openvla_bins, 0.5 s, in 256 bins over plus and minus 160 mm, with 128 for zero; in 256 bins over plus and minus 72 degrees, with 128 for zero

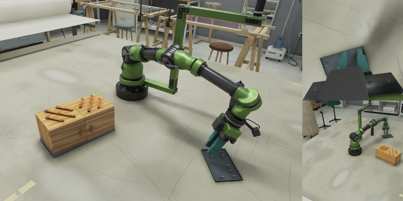R 213 167 810, -43 78 46, -1 -51 86, 25. Camera 1348, 6 -86 -51

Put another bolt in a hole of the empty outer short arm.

130 136 134 128 127 128 68
